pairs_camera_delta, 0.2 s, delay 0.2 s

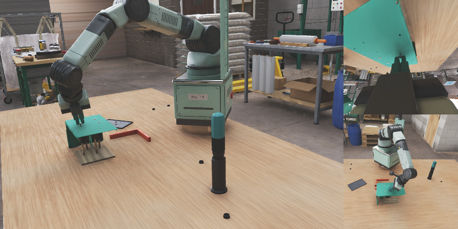R -329 17 1161, -4 63 78, -95 22 -22, 6. Camera 479, -5 -96 -29

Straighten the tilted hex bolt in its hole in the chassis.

position x=+0 y=+6 z=+1 rotation rx=+1.1 ry=-0.1 rz=+0.1 grip=-1
